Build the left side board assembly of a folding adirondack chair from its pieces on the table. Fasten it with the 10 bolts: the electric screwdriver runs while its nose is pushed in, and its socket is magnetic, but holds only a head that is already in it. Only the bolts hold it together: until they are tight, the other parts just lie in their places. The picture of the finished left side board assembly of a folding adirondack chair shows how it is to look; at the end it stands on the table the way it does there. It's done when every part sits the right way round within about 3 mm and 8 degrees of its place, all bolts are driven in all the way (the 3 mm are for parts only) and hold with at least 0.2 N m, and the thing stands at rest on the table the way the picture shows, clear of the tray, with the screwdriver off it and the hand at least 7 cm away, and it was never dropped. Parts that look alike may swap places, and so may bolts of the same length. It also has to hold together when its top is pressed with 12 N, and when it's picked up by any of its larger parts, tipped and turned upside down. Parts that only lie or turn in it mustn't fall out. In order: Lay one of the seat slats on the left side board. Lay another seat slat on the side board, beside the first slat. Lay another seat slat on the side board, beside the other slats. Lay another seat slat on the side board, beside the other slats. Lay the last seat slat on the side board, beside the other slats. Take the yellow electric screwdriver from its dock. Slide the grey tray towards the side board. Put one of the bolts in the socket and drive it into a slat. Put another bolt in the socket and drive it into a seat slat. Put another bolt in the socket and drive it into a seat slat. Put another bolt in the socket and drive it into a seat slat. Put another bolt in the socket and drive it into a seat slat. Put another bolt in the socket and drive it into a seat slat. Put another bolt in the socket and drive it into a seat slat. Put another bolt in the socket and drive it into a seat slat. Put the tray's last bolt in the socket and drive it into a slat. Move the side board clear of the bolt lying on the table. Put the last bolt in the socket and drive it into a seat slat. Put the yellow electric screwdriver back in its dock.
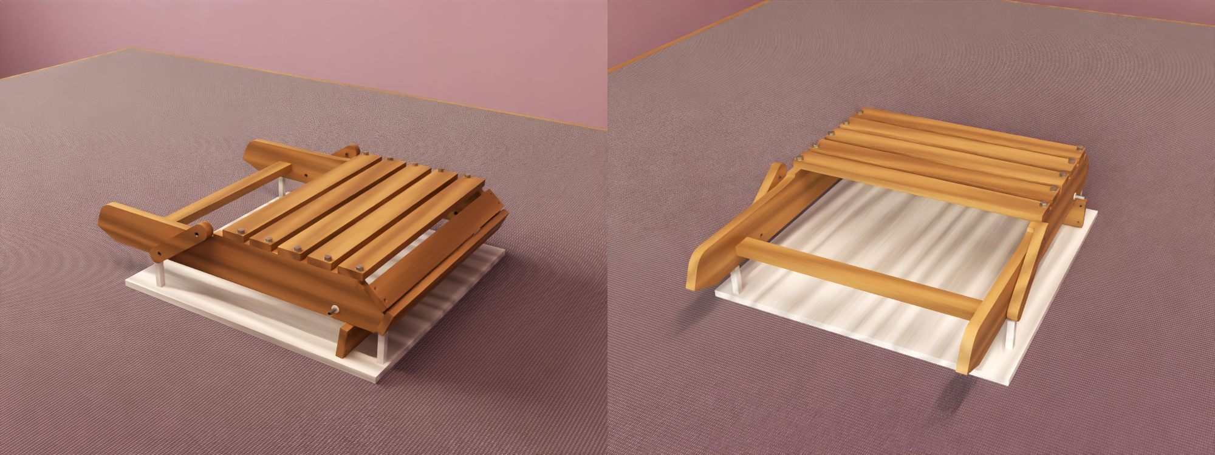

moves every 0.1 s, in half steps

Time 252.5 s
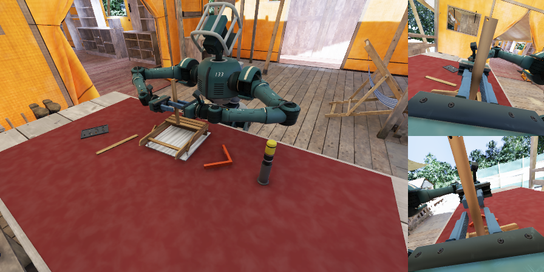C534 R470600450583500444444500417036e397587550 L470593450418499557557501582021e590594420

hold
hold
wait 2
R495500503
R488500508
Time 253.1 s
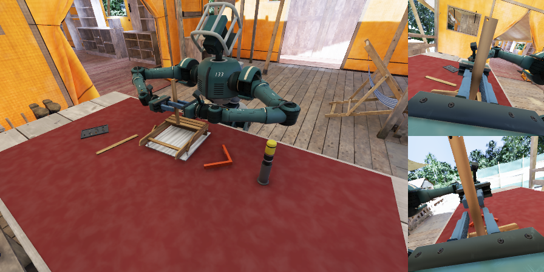C534 R470600451583500444444500417032e397587550 L470593450418499557557501582021e590594420

R477502512504500501500 L503500497
R466504516507500501504 L505500497
R452512517520502504500 L508504496496500492500
R440524512535502506500 L506510500491502479500
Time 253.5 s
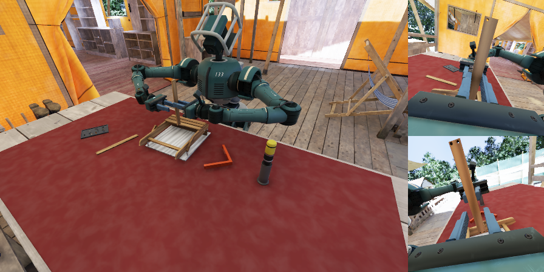C534 R463601454583505444444505418036e397585555 L471593449418501557557500582021e591593420

R431532504552504507500 L501518508484504466500
R426542497565508510500e511426493 L494528513479504453500
R423544495571514513500 L493532518473504443500
R421544494571520513500e517438477 L492534519471504436500e437362515
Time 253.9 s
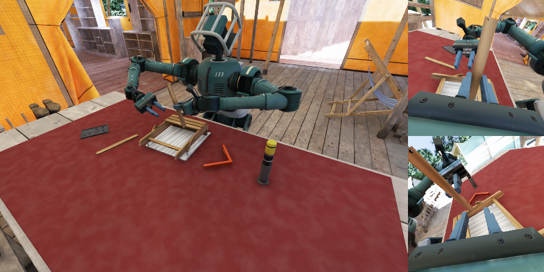C534 R448609454578533447438535430036e399571555 L470598452425533557559494581021e586575420

R421546494569526514500e514458475 L490534521469504432500
R421548494568530516500e512472471 L493534520467504430500
R420548495568534519500e511478465 L496536517466504432500
R417548495565538519500e511484459 L500542516468502433500
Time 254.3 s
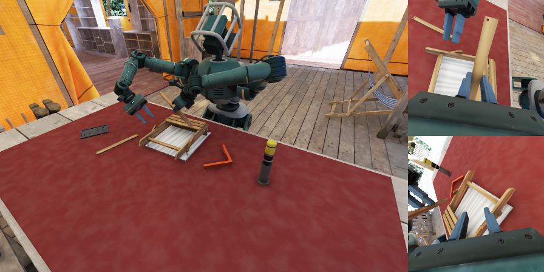C534 R431619453563565458422554467036e401564549 L468605456454576546556484581021e566548428

R420544495558542521500e512490458 L500554516469502437500
R420544495557544522500e512496455 L500566516470502440500
R420540495555548525500e512500452 L500572513474502447500
R419538497550552527500e513504448 L498570512479502456500
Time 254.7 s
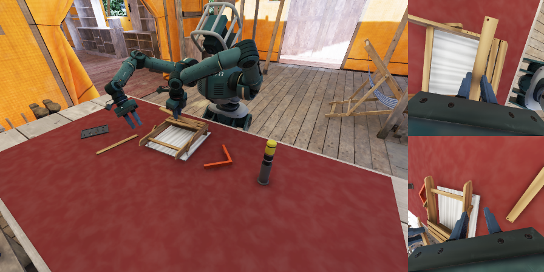C534 R414627453540588473412545515036e403563539 L468617459493596527549480585021e542539440

R417540495547554532500e516512448 L499554510486502470500
R417540495542554533500e517520443 L499534507490502481500
R425536499532550533500 L500514503
R436530501525542529500e515518458 L500506500
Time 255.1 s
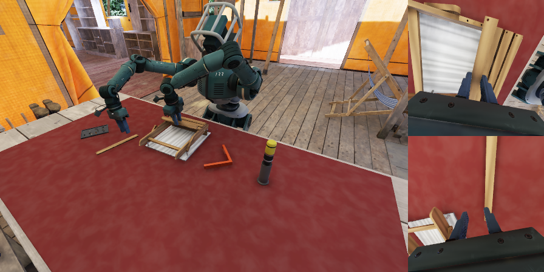C534 R397635452513599492420515558036e407566528 L468626461509598520547479586021e531541446

R455520501517530523500 L500500500500500500500
R472514499511520515500
R484506500506510508500
hold
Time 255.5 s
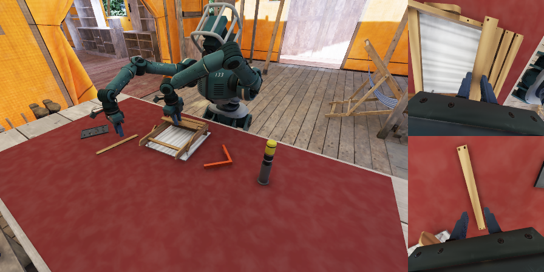C534 R390638452500600501429500571036e409568523 L468626461509598520547479586021e531542446

hold
hold
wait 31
L500502500
L501504498
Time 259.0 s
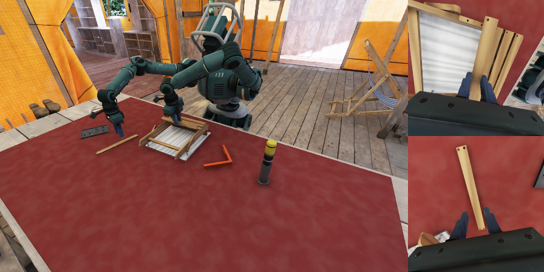C534 R390639452500600501429500571036e409568523 L468626461509598520547479586021e531542446

L500510497
L501516496498500499500
L503518497
L504516498497498500500
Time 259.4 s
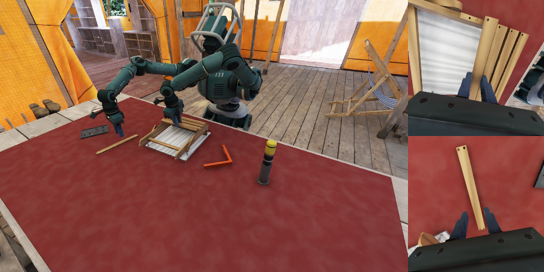C534 R390639452500600501429500571036e409568523 L468629460509598519546479586021e530543445

L501514498
L500510500
L500508500
hold
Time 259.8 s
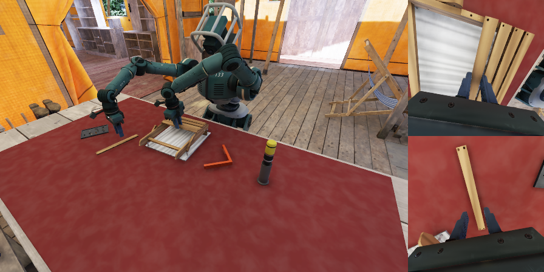C534 R390639452500600501429500571036e409568523 L468631460509598518546480587021e530544445

L500502500
L500502500
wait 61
R500502500 L500502500500500500514
R500508500 L500502500500500500506
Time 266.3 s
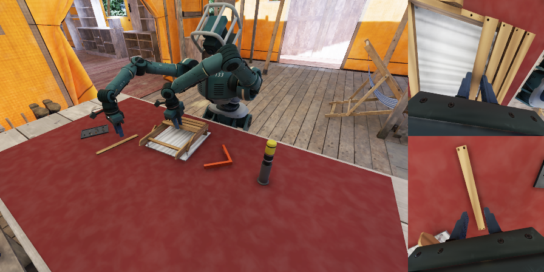C534 R390639452500600501429500571036e409568523 L468631460509598518546480587026e530544445

R498518499
R498530499e492524501
R500538497
R498542499
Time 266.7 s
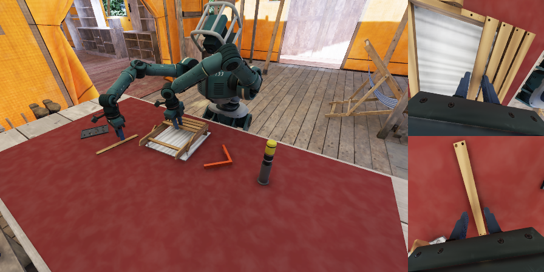C534 R390645452500600501429500571036e408572523 L468632460509598518546480587027e529543445

R498538499 L500500500
R500528500 L500494500
R500518500 L500486500
R500512500 L500472500
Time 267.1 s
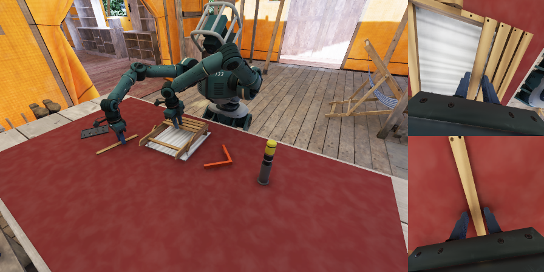C534 R390651452500600501429500571036e407575522 L468630460509598518546480587027e530543445

R499508502 L505462497
L516454490
R500500500497500500493 L532452480497500500500
L552456463496500502500
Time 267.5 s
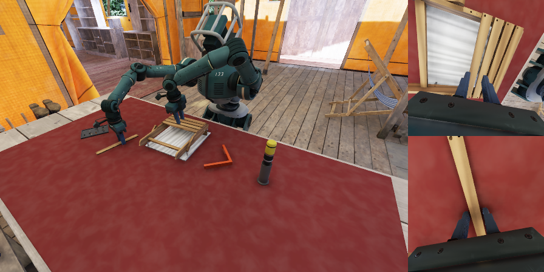C534 R390651452500600500429500571029e407576522 L473620457508598517546481587027e536538445

R500500500500500500493 L568460450495500503500
R500500500 L576464444495500503500e592488476
R500500500500500500493 L578466443495500503500
L582464438493500502500e602510469
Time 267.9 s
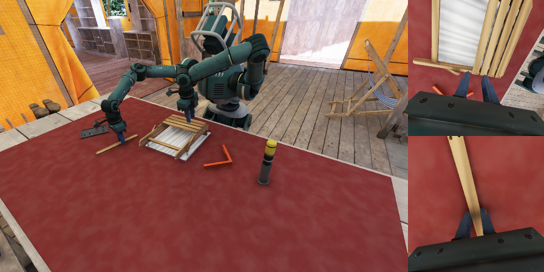C534 R389651452500600500429500571021e407576522 L489613445505599513546486588027e554535440

L586460436493500502500
L587460438493500502500e606524474
R500500500500500500493 L585460441493500502500
R500500500500500500504 L585462441493500502500e594532488
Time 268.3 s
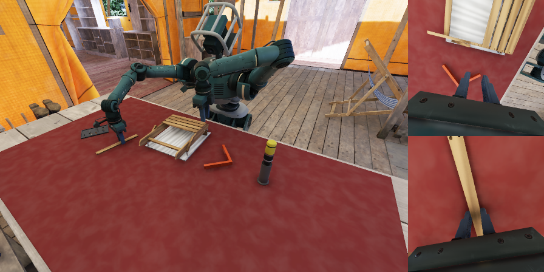C534 R389651452500600500429500571021e407576522 L506604432503600508546491588027e576539435

L585460441493500502500
L586462439493500502500
L585464441493500502500
L575470449494500500500
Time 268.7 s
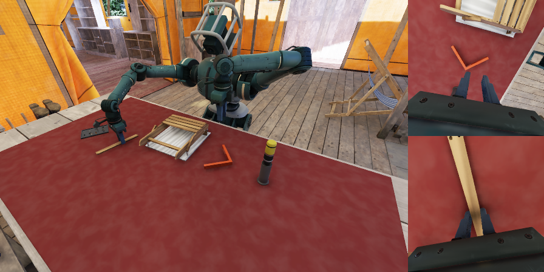C534 R389651452500600500429500571021e407576522 L524597420500600504547497588027e595545435

L562474455496500502500
L543482468497500500500
L527488481
L513494490498500499500
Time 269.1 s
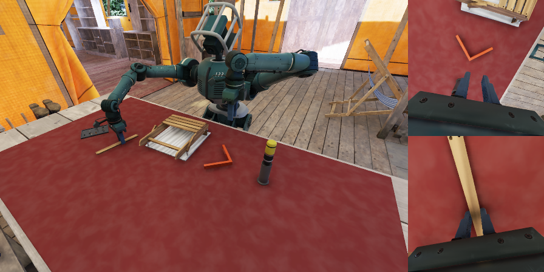C534 R389651452500600500429500571021e407576522 L532593414500600502547498588027e603549436

hold
hold
hold
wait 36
L497500500502500501509
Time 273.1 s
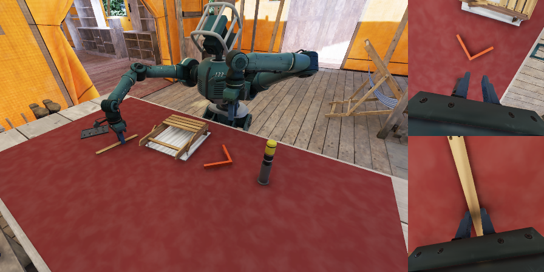C534 R389651452500600500429500571021e407576522 L532593414500600502547499588027e603549437

R500496500 L490502505505504507500
R500488500 L480504512508508515500
R503476500498502499500 L461506522515512529500
R510464501498504496500 L442506532523518541500
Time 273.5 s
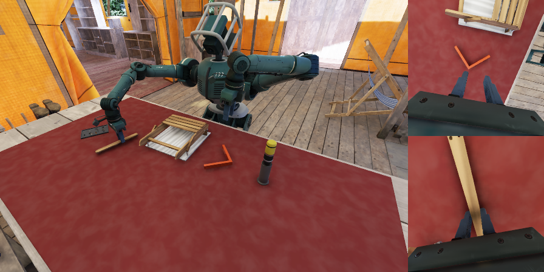C534 R390648452501600499430501571021e407575523 L526594417486598510553499585036e604552436

R523446501493506489500 L427506540528524553500e516538487
R538434501491510482500 L417506545529526561500
R552424500485516474500 L415504548528524569500
R565420500483520467500 L416504547527522570500
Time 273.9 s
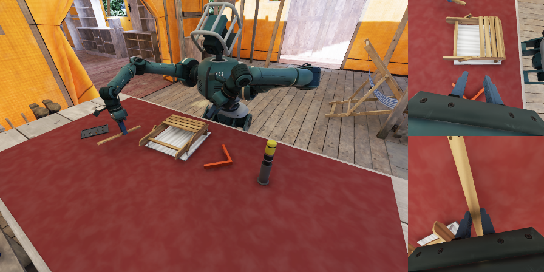C534 R398634452514599490438517576021e405569529 L510595426450579535566508575036e607561432

R575420501483522462500 L416500547524522573500e512556486
R582424502484522457500 L416498547520520575500
R590432503482524453500 L418498543519514574500
R595438502483524449500 L423496542517510572500
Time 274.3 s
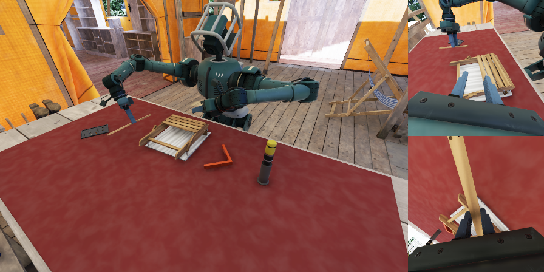C534 R416618452540588473460543581021e402568540 L493595436424540552565532569036e607573429

R597446504483524443500 L428496538515506568500
R597450504485524440500 L433498535513504561500
R601450505488524437500 L442500532511502546500e461554478
R604446504489520436500e489530541 L454498526507500529500
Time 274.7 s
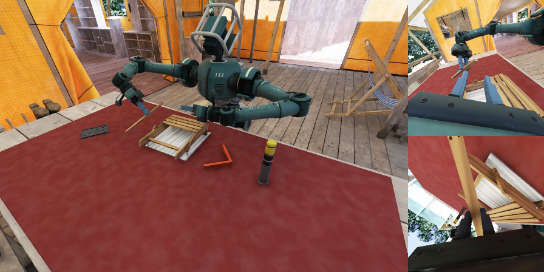C534 R437608452565562456496560580021e399573551 L480595443417505556551548571036e600586424

R603446506490518434500 L466496521503500515500
R601440505490516434500 L474498518
R600446506493512434500 L482504511
R593444505493508437500 L489500507
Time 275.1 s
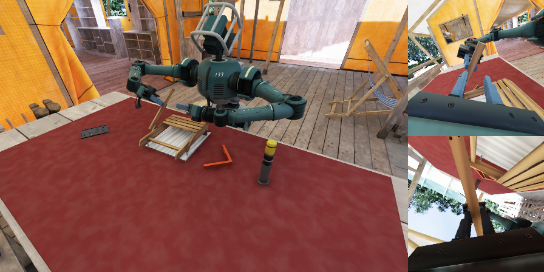C534 R457595453581524446532559574021e397580557 L475595446417501556549550571036e595588421

R581454501496504446500 L495500503
R568464497495502459500
R548478496496502473500
R529490496499502486500
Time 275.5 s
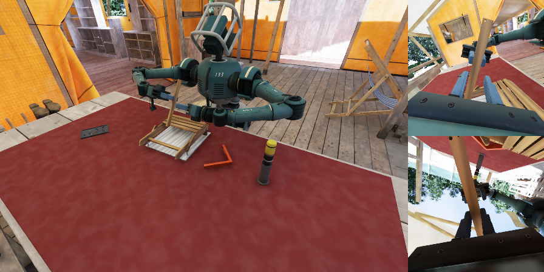C534 R470589453583501444548550572021e397588554 L475595446417501556549550571036e595588421

R517498496500500494500
R511500496
hold
R501500498
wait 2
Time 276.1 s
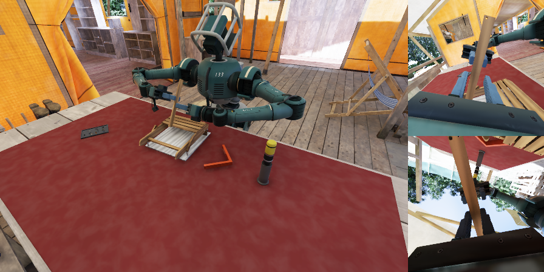C534 R472588452583500444549550572021e397590552 L475595446417501556549550572036e595588421

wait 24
L497498503
L493498505
L487498510502502501500
L482498511
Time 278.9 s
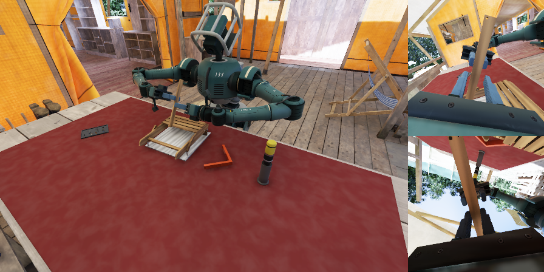C534 R472588452583500444549550572021e397590552 L473595448418500557549550571036e593588421

L480500512502502501500
L484500510
L489502507
L493500505
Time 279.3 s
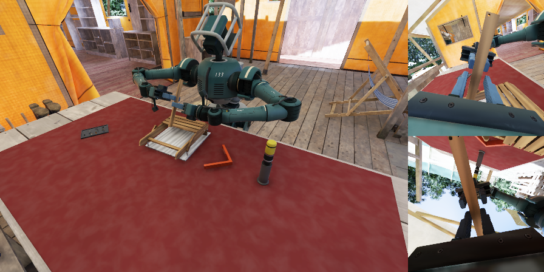C534 R472588452583500444549550572021e397590552 L470595449418499557550549571036e590589420

L495500503
hold
hold
L500500500499500502493
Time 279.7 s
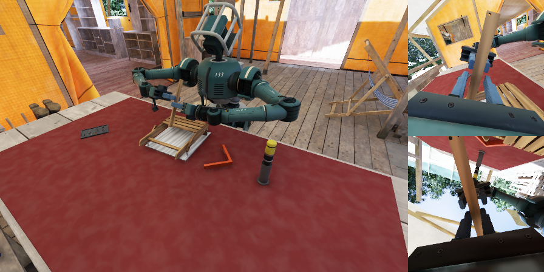C534 R472588452583500444549550572021e397590552 L469595450418499557550550571036e589589419

hold
L500500500500500500493
L500498500500500500493
L500498500500500500493
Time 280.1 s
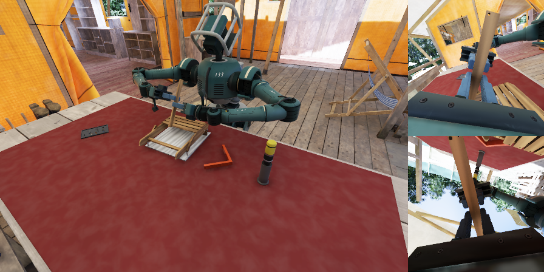C534 R472588452583500444549550572021e397590552 L469595450418499557549550571021e589589419

L500500500500500500493
hold
L500500500500500500493
L500500500500500500504
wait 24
R500500500500500500515
R500500500500500500511
hold
hold
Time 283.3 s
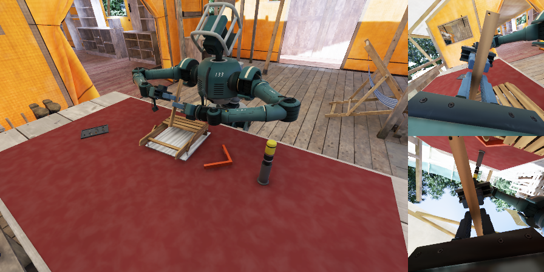C534 R472588452583500444549550572021e397590552 L469595450418499557549550571021e589589419

hold
hold
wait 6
R499500502
R493500505
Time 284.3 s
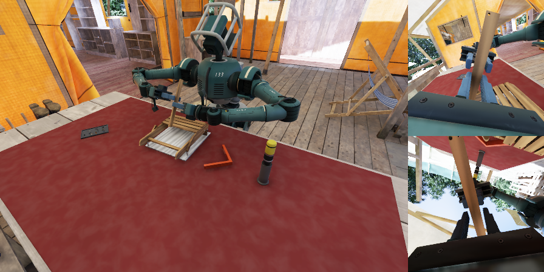C534 R471588452583500444549550572032e397590552 L469595450418499557549550571021e589589419

R484500513499500502500 L501500498
R473500519499500504500 L504500498
R464502524497500513500 L505502497500500494500
R454506529492498528500 L505506497499502483500
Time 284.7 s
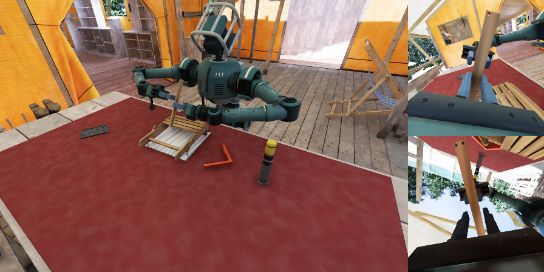C534 R466589456583503444547553571032e397588558 L470595449418500557550549571021e590588420

R449506535488496542500 L504512498495502469500
R448508537485492555500 L497520503493502452500
R448510537483488567500 L493526505492500438500
R445510537482482571500 L491528508489498430500
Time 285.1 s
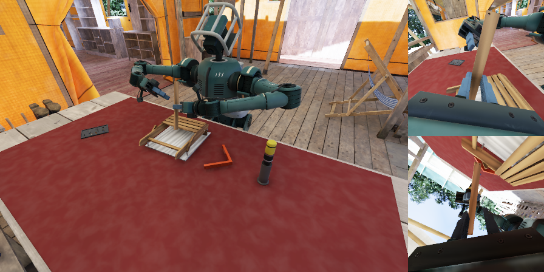C534 R456590463580528447519572566032e397581567 L470598450423528558564534569021e586572420

R444508539482478571500e507462519 L491528508485494425500e425356536
R442508540484472571500 L491528508485490422500
R444506541487468568500 L494526508482486422500
R444506541490464568500 L495530506481486423500
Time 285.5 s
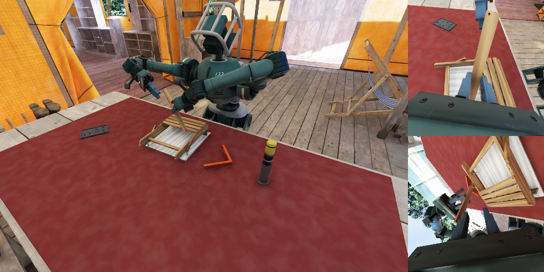C534 R444592472566560456468576556032e399575570 L468604452448570549571504571021e568545430

R444506541492460564500 L496538505481484426500e391446554
R439506540497456563500 L498554506479482429500e392486537
R441506539499452560500 L499568507478482434500e393510527
R442504540503448558500 L499574507477484441500e397524523
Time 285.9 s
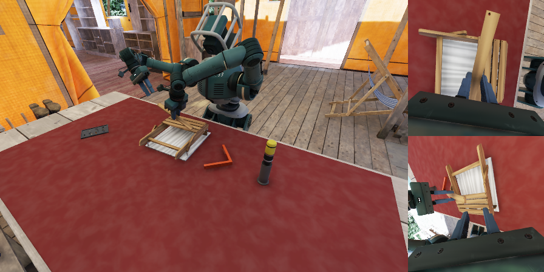C534 R432593481544585471423553537032e399570568 L467614453485594532558482580021e546539440

R442502543507446556500 L499568504479488453500e412532517
R441500542510444553500 L497550503486492470500
R444500541514444549500 L499528502491494482500
R449500538516450540500 L499512502
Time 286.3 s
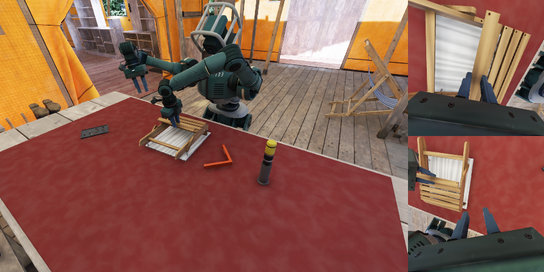C534 R420594491517598489402517504032e400566566 L466625454508597521547478586021e531544443

R457500532515458531500
R471500522512472523500e504488498
R486502514508484512500 L500500500
R495500506503494505500
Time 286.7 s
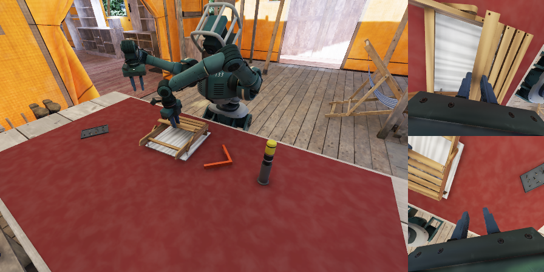C534 R413594496501600500402501482032e401564565 L466626454509598520546478586021e531544444

R499500502502498501500
hold
hold
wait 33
L500504500
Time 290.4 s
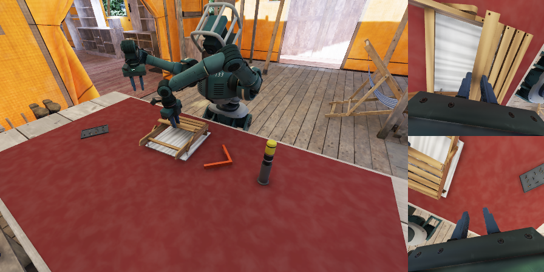C534 R413594496500600500402500482032e401564565 L466626454509598520546478586021e531544444

L500508497e501510490
L500514497498500499500
L500518497e499516486
L500520500
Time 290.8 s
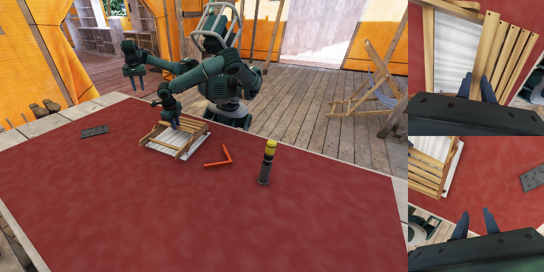C534 R413594496500600500402500482032e401564565 L466629453509598520546478586021e530546442

L501516498
L501512498
L500508500
L500506500
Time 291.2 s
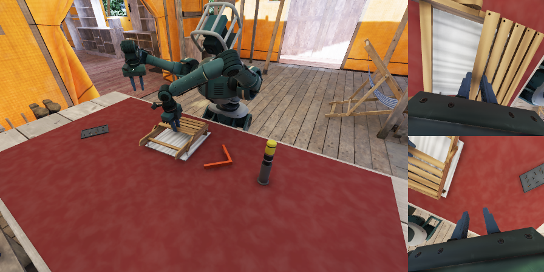C534 R413594496500600500402500482032e401564565 L466631453509598520546478586021e530548441

L500504500
hold
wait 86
L500502500500500500515
L500502500500500500506
